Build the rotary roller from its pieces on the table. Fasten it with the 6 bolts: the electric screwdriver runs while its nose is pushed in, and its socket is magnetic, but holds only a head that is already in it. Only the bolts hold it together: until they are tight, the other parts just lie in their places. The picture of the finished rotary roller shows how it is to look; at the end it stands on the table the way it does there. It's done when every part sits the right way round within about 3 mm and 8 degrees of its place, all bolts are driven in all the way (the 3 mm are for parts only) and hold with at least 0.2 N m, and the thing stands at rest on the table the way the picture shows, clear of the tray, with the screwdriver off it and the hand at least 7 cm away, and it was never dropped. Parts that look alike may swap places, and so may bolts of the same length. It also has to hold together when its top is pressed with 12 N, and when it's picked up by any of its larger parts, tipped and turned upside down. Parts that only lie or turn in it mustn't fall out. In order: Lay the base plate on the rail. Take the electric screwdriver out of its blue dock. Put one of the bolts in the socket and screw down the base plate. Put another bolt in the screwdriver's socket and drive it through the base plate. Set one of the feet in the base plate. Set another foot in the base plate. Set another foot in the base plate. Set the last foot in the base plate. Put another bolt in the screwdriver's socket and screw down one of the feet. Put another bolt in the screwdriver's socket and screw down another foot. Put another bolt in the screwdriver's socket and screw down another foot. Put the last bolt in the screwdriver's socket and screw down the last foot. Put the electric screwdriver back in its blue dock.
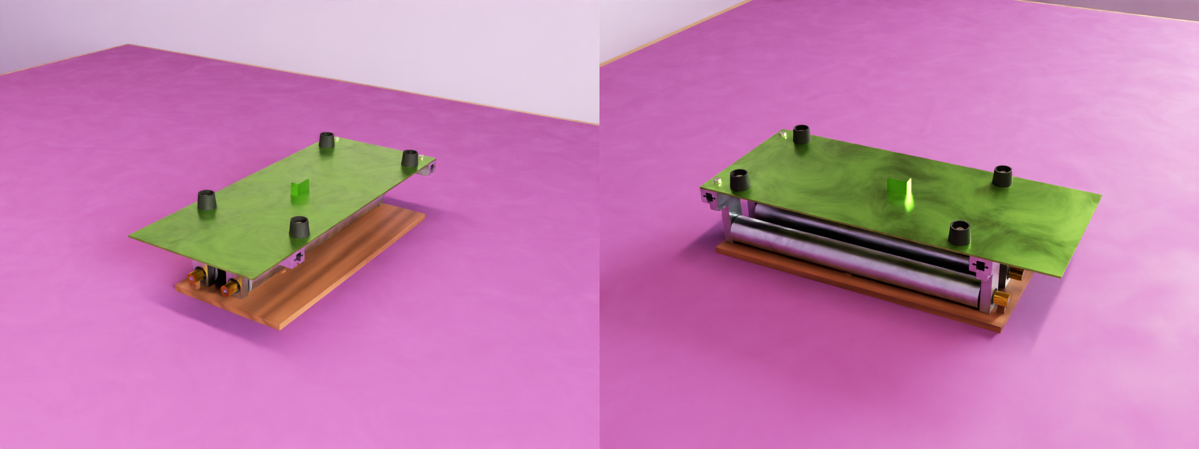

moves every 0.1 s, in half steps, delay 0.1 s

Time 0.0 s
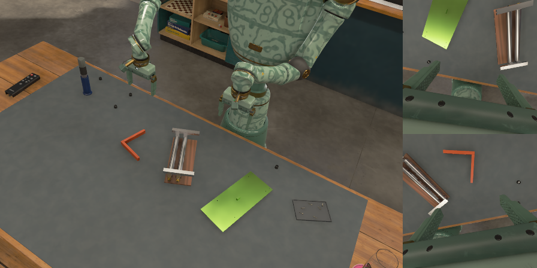C545 R463721531500600499415501553110e472645600 L555718486502600500416502554110e615676525

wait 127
L500500500500502500500
L500500500500506500500
L498502500500512500500
R502498500 L496504499502520500500
L494506499502526500500e499498494
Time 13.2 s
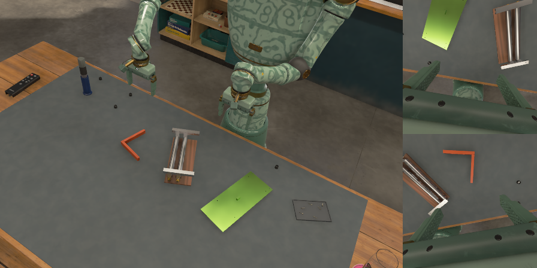C545 R463721531500600499416501553110e472645600 L555718486502600500419502558110e616676525

L494508499502532500500
L492510501502540502500
L492510499504546503500e500494486
L492512497504550503500
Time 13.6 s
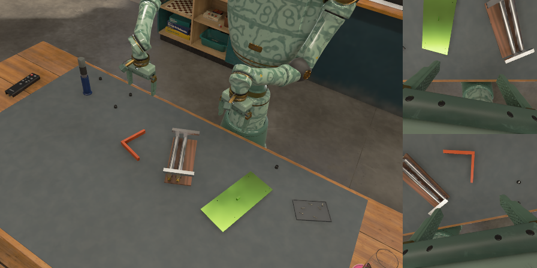C545 R463721531500600499415501553110e472645600 L553720486502600501434501575110e616676522

L492514497504554501500e499492484
L495516495502560502500
L493516493504564503500e499492480
L495518491504568503500
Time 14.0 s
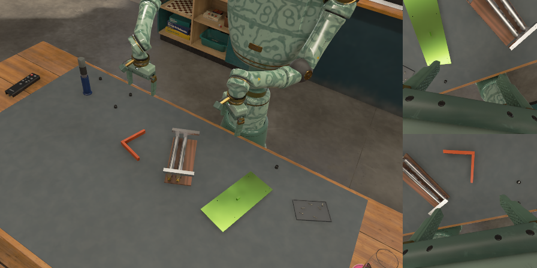C545 R463721531500600499415501553110e472645600 L550723485502600503468498595110e616674518

L498520489503570505500
L500520486503572505500e504488476
L503520482503574505500
L503520480503576505500
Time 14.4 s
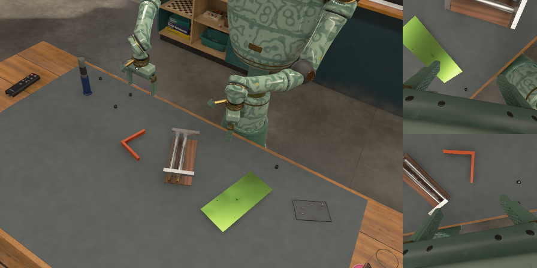C545 R463721531500600499415501553110e472645600 L549727484502600505518495598110e616672513

L506520477503578507500
L508520473503578507500
L513520470501576506500
L513518468501574508500
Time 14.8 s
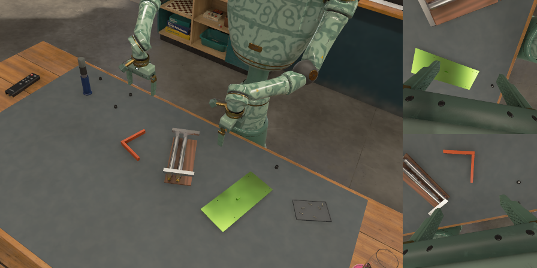C545 R463721531500600499416501553110e472645600 L550732480501600506568494573110e616668507

L516518464501574508500
L518516462499572506500
L521514461499570506500
L521512457499568506500
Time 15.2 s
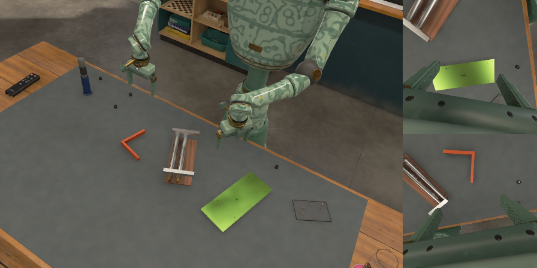C545 R463721531500600499415501553110e472645600 L554736474500600507596498529110e616665502

L522510455497566506500
L523508457497562506500
L523506457497556506500
L523506457497554506500e508482477
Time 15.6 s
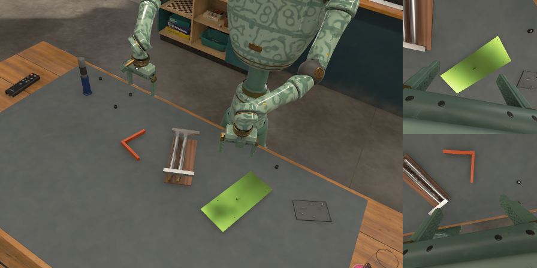C545 R463721531500600499415501553110e472645600 L559738465500600506598501482110e617661498

L523504459495550503500
L523502459495546503500
L520500463495540503500
L520500467496536501500
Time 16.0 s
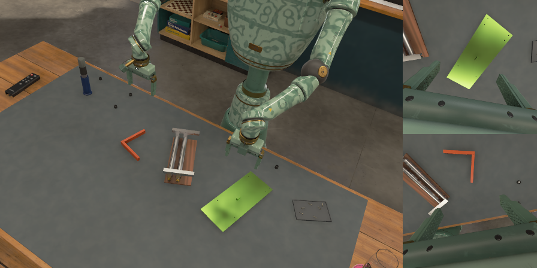C545 R463721531500600499415501553110e472645600 L565739456499600504585503448110e618658494

L519500473496532501500
L514498476496526501500
L513498480496520501500
L508498485498514500500e502490490
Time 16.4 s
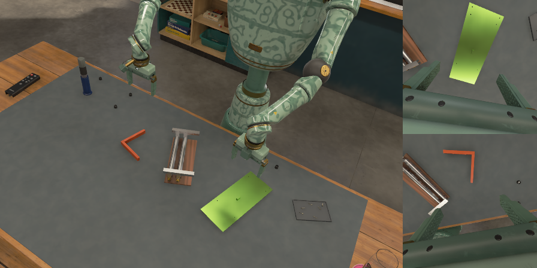C545 R463721531500600499415501553110e472645600 L569739450498600501571502429110e619657492

L508500491498510500500
L503498494
hold
hold
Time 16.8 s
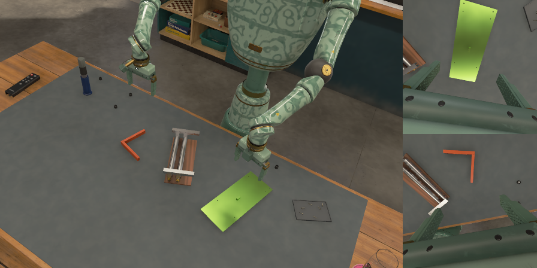C545 R463721531500600499415501553110e472645600 L570739448498600500565501424110e619655490

hold
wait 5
R500498500 Le507508497
Le511514496
Le513518494
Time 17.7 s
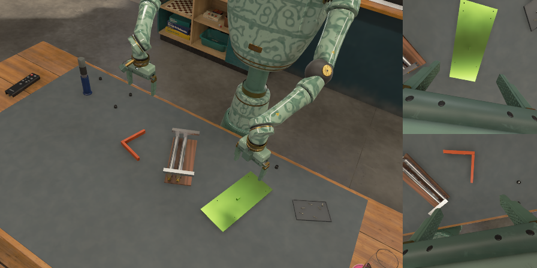C545 R463721531500600499415501553110e472645600 L570739448498600500565501424110e620656490

Le513518494
Le515520494
R500498502 Le515522492
Le515524492
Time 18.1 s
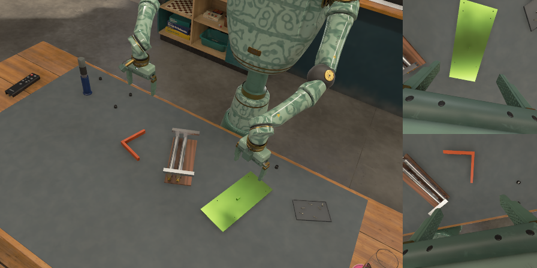C545 R463721531500600499416501553110e470647601 L570739448498600500565501424110e623660489

Re491516505 L500498500e515526492
Re491518505 Le516528490
R502498500e491520505 Le516530490
Re491520505 Le516530490
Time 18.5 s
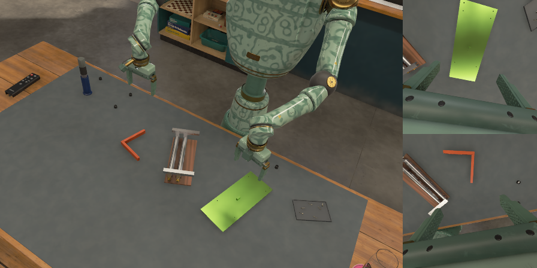C545 R463721531500600499416501554110e469650602 L570739448498600500565501424110e626665487

Re489520504 Le514532490
Re489522504 Le514532488
Re489524504 L502498500e514534488
Re489524502 Le512534488
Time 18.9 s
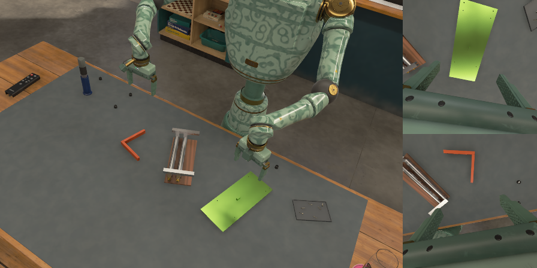C545 R463721531500600499416501553110e467655603 L570739447498600500565501424110e629672485

Re489524502 Le510534487
Re489526502 Le508534485
Re489526502 Le508534485
Re490528500 Le509536483
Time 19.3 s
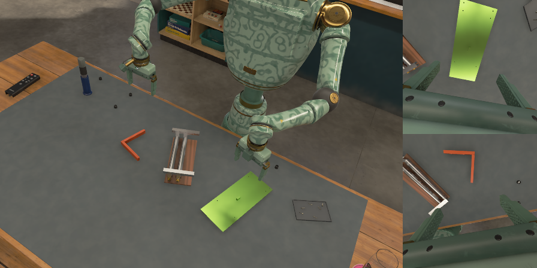C545 R463720531500600499416501554110e465660604 L570739447498600500565501424110e632679482

Re490526500 Le507534483
Re488528500 Le505534481
R500498500e488528500 L500498500e505532481
Re488528498 Le505532481
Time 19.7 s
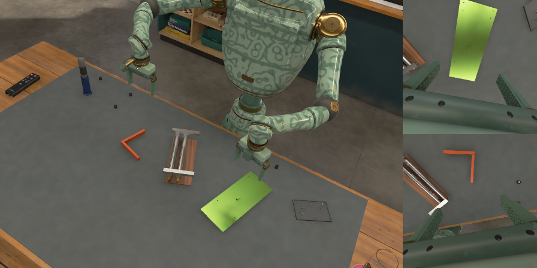C545 R463721531500600499416501554110e462666604 L570739447498600500565501424110e634686479

Re488528498 Le505532479
Re488526498 Le504530478
Re488528496 Le504528476
Re488526496 Le504526476
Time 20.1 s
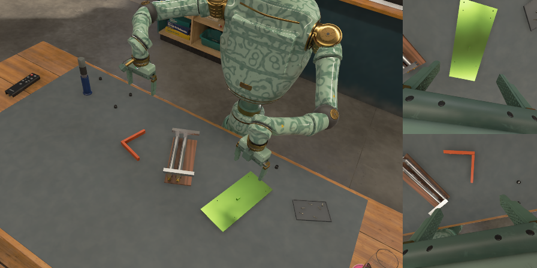C545 R463720531500600499416501554110e460671604 L570739448498600500565501424110e635693475

Re488526496 Le504526476
Re488526496 Le502524476
Re491526494 Le504520476
Re491524494 Le504518476
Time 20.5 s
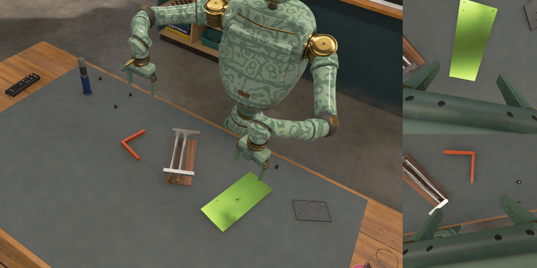C545 R463720531500600499416501554110e458677603 L570739447498600500565501424110e636698471

Re491522494 Le502516478
Re493520495 Le501514480
Re493520495 Le501512480
hold
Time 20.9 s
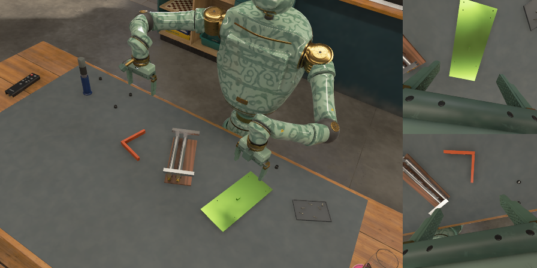C545 R463720531500600499416501554110e457681602 L570739447498600500565501424110e637701466

R500502502e493518495 L502502500e501510482
Re493520495 Le501510482
L502504502
R500500498e495514495 Le501506484
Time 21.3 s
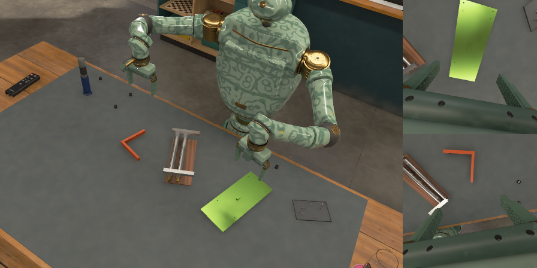C545 R463721531500600499416501554110e455685602 L570739448498600500565501424110e637704463

hold
Re495516495 L502504502e500510486
hold
hold
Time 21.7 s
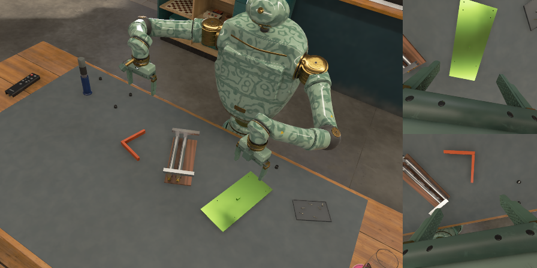C545 R463721531500600499416501554110e454687601 L570739448498600500565501424110e637704460

Re496506497 Le499502492
hold
hold
hold
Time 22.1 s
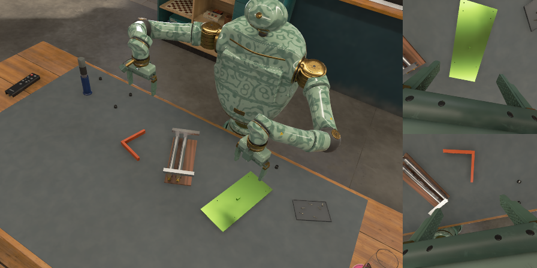C545 R463721531501600499416501554110e454689600 L570739447498600500565501424110e637706459

hold
hold
hold
hold
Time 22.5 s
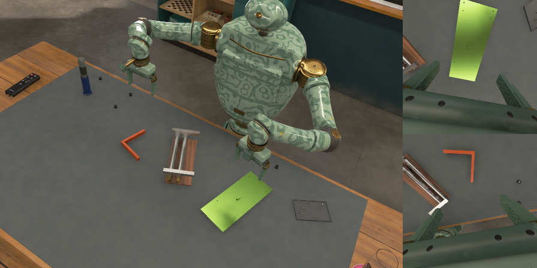C545 R463721531501600499416501554110e454689600 L570739447498600500565501424110e637706459

hold
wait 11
L502516502500500500460
L502542502500500500460
L502572502500500500460
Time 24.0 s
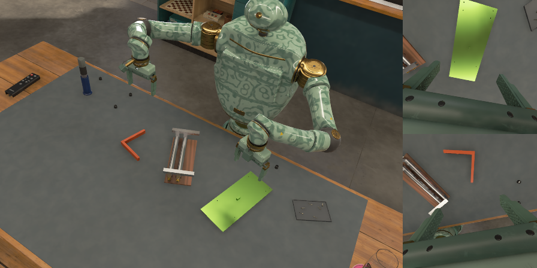C545 R463721531501600499416501554110e454689600 L570740448498600500565501424098e637706459

L500592500500500500460
L498604500
L498606502
L499602504e498578536
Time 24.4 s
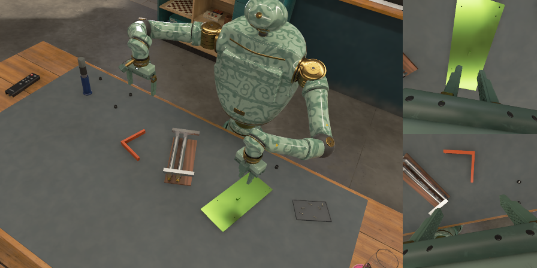C545 R463721531501600499416501554110e454689600 L570758447498600501565501424031e637719463

L501596504500502502500
L501582504
L499562504
L499546504
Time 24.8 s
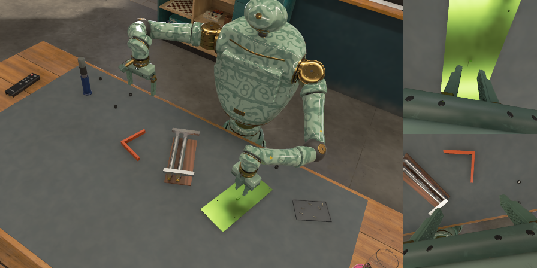C545 R463721531501600499416501554110e454689600 L570778448498600501565502424031e637733470

L498534500
L499530496
L498530500
L500522502
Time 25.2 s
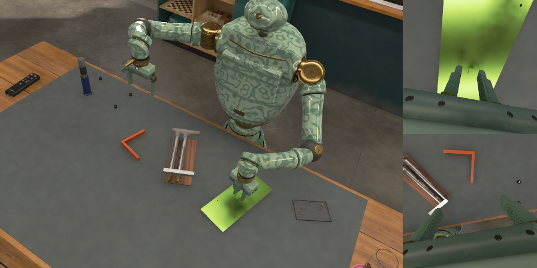C545 R463721531501600499416501554110e454689600 L570786448498600501565502424031e636737473

L500510502
hold
hold
hold
L502498500500500500470
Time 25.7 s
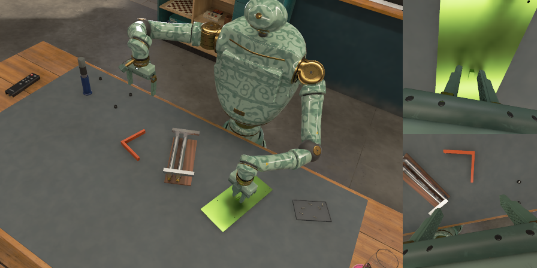C545 R463721531501600499416501554110e454689600 L569789448498600501565502424031e636738474

hold
hold
L500500502
hold
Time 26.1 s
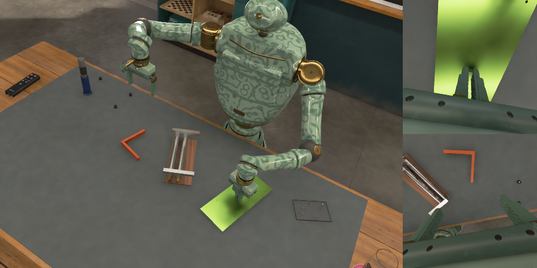C545 R463721531501600499416501554110e454689600 L570789448498600501565502424007e636738474

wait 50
R508504501 L500496500
R531516499 L502484500
R555530497 L500466500500498500500
R575538498 L493444503498494500500
